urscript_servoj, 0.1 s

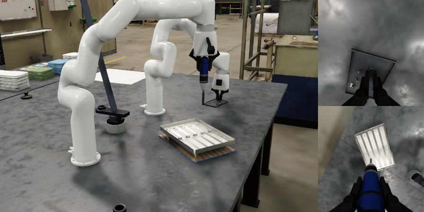R joints 72 18 -35 74 10 91 93, 452 51 1127, 0 0 -100, -82 -57 0, 38. L joints -74 19 25 129 -8 40 48, 357 661 798, -3 -11 -99, 100 3 -3, 8. Camera 911 -1338 1432, -42 85 -32, 90 44 -1
servoj([1.2523, 0.3140, -0.6184, 1.2985, 0.1743, 1.5846, 1.6283]) # right
rq_move(147) # right
servoj([-1.2976, 0.3368, 0.4426, 2.2434, -0.1483, 0.6994, 0.8456]) # left
rq_move(232) # left

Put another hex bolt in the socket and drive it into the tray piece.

servoj([1.2515, 0.3148, -0.6185, 1.2933, 0.1748, 1.5886, 1.6282]) # right
rq_move(252) # right
servoj([-1.2930, 0.3459, 0.4388, 2.2455, -0.1546, 0.6898, 0.8477]) # left
rq_move(229) # left
